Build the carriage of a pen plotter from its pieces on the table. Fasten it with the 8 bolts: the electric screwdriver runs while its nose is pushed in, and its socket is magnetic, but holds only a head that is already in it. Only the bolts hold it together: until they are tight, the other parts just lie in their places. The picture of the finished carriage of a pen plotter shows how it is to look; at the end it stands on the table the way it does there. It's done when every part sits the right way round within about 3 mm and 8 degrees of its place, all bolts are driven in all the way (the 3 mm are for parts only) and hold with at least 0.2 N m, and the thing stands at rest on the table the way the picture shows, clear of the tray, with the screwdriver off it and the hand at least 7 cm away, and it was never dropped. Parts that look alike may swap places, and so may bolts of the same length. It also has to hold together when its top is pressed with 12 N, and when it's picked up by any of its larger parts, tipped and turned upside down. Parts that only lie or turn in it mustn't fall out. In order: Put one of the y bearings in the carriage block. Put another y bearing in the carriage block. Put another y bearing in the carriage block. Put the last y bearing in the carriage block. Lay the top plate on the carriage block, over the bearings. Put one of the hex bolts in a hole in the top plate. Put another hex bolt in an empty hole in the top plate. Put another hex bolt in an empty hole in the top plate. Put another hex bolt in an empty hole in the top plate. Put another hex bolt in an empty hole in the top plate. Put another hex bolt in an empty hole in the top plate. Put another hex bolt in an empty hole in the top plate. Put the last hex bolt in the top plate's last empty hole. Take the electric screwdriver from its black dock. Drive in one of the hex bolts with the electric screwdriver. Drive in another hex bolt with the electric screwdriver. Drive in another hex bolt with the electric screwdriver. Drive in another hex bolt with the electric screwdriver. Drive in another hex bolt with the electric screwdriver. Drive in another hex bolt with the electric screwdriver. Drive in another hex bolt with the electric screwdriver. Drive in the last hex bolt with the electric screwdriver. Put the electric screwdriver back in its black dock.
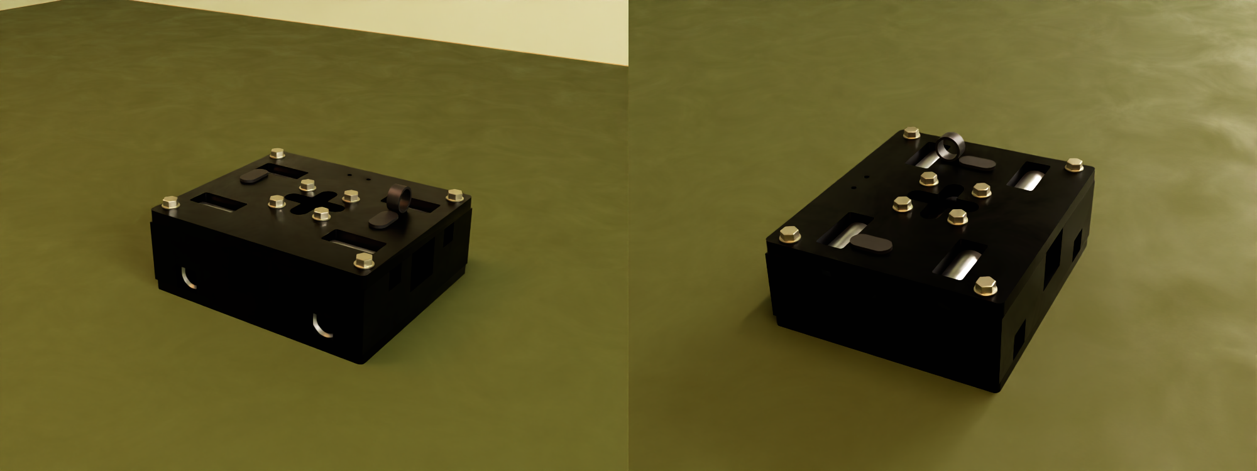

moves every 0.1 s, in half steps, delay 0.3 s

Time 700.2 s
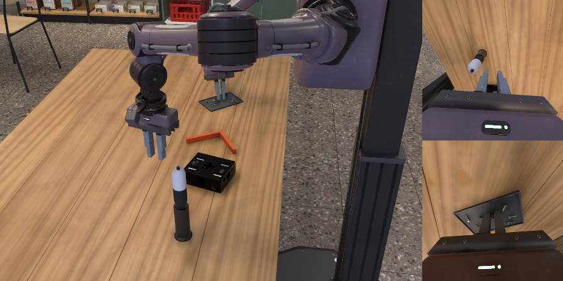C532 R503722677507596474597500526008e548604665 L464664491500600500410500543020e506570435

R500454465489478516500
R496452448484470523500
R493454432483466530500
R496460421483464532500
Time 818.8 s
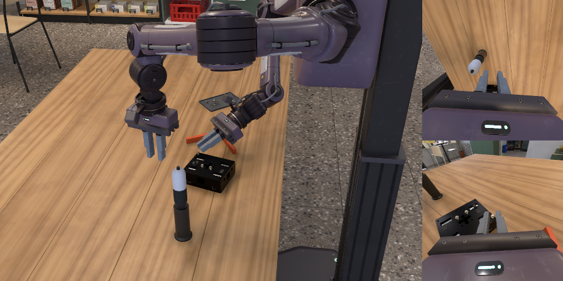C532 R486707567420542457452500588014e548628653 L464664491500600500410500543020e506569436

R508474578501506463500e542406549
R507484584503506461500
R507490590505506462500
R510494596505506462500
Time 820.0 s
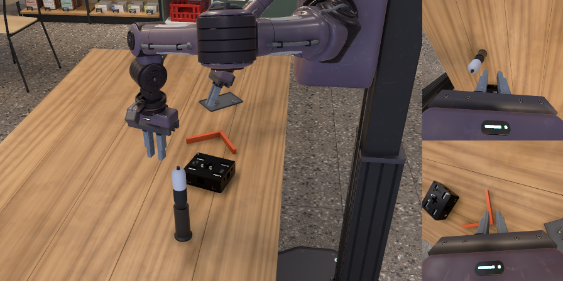C532 R493697618465589471474520594014e571593672 L464664491500600500410500543020e506569436

R510518596512512467500
R509518594514512467500
R512524587516512466500
R513530581516510466500
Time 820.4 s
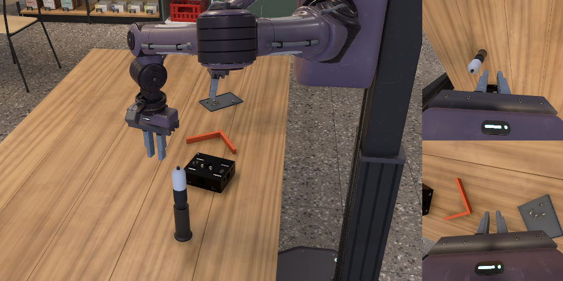C532 R496700640486597480487518597014e565592672 L464664491500600500410500543020e506569436

R513534569515510469500
R512534553515510473500
R508528533513506481500
R505520515508504488500
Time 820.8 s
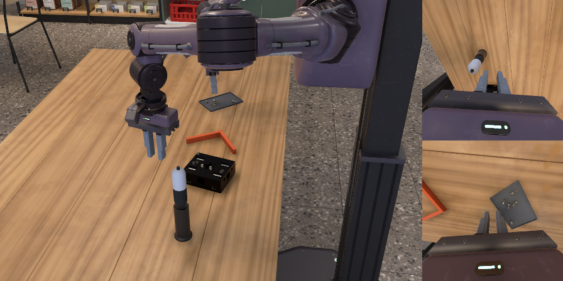C532 R498706660510599490499510600014e552593668 L464664491500600500410500543020e506570436

R503510506505502495500
hold
hold
hold
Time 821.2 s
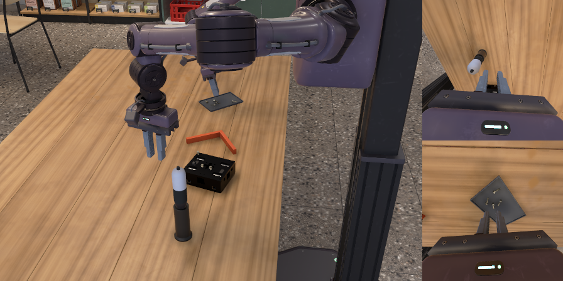C532 R499712668525597497506502600014e540598662 L464664491500600500410500543020e506570435

hold
hold
hold
hold
hold
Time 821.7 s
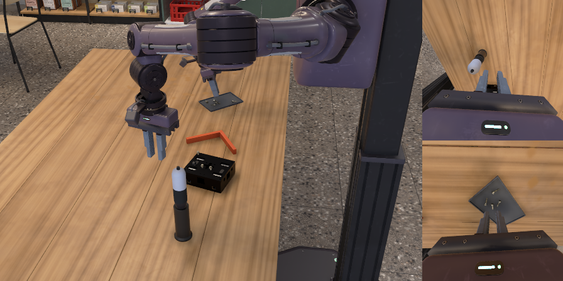C532 R499713668526597498506500600014e539599662 L464664491500600500410500543020e506570435

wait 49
R508506499
R516516499500500500503
R522528498
R524536498
R516532497500500500495
R508520499
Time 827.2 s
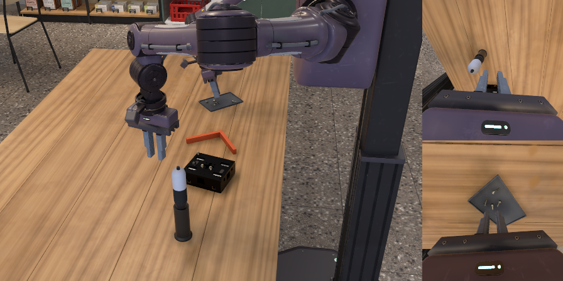C532 R500715668526597498506500600014e540599662 L464664491500600500410500543020e506570435

R502508500
R500500498500500500505
R496498499
R492498499
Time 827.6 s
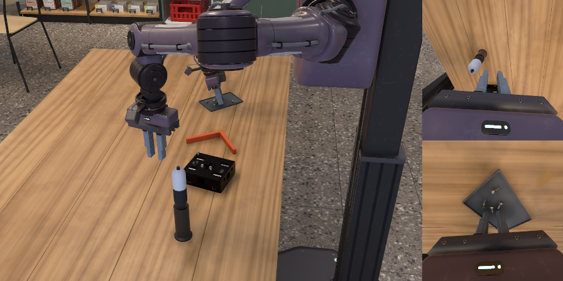C532 R504721668526597498506500600017e539603661 L464664491500600500410500543020e506570435

R490498500
R488498500
R488498500
R489498498
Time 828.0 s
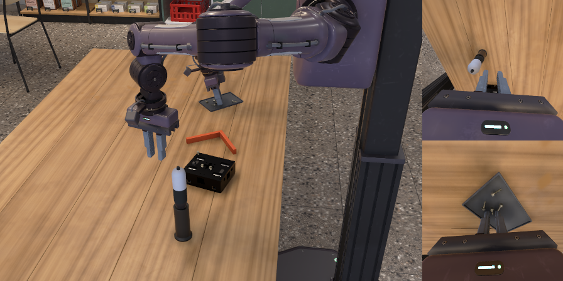C532 R502722668526597498506500600012e538604660 L464664491500600500410500543020e506570435

R494498499
R496500501
hold
R502500498
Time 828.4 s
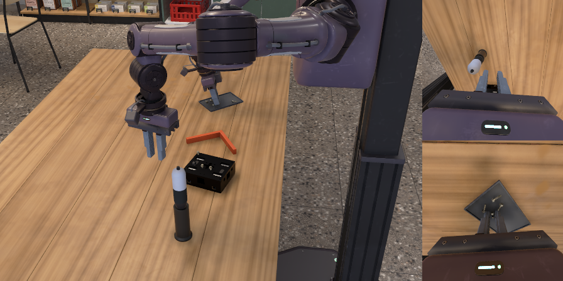C532 R499722668526597498506500600012e536604658 L464664491500600500410500543020e506570435

R502500498
R502500500
hold
hold
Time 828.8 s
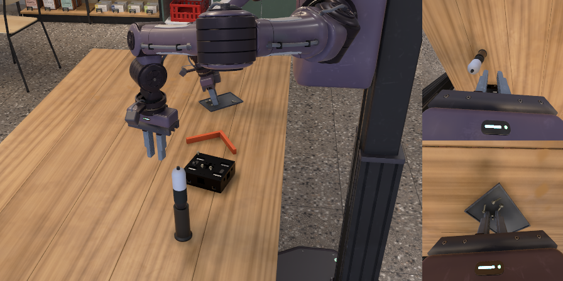C532 R499722668526597498506500600012e535605658 L464664491500600500410500543020e506570435

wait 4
R502500500500500500488
hold
hold
R504500497
hold
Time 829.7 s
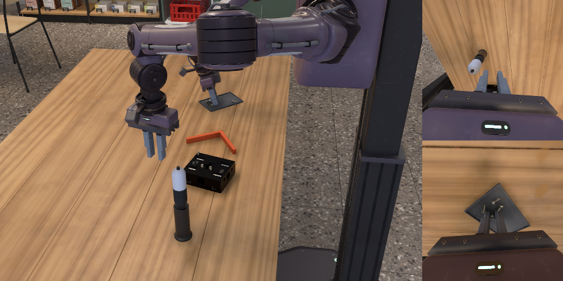C532 R498722668526596498506500600012e535605658 L464664491500600500410500543020e506570435

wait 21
R504496497
R504488497
R500474490494494503500
R496462478489488504500
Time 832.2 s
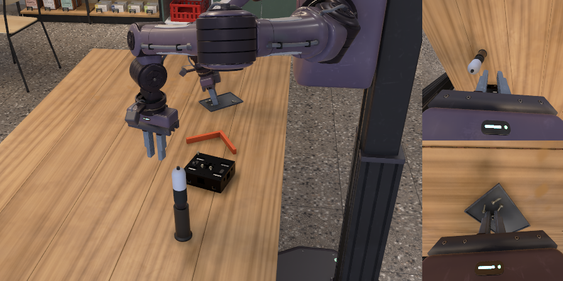C532 R499722668526597498506500600008e535605658 L464664491500600500410500543020e506570435

R493454463483480505500e504470509
R487452443477472506500
R483460428475468509500
R479468419474466511500
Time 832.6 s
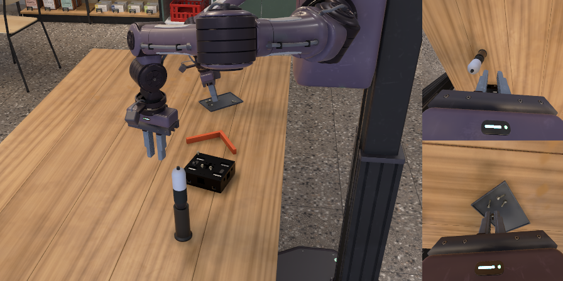C532 R498716665524597494499506600008e537602660 L464664491500600500410500543020e506570435

R476470415474466513500
R476472413474466515500
R477476411476466515500
R475478411477468517500
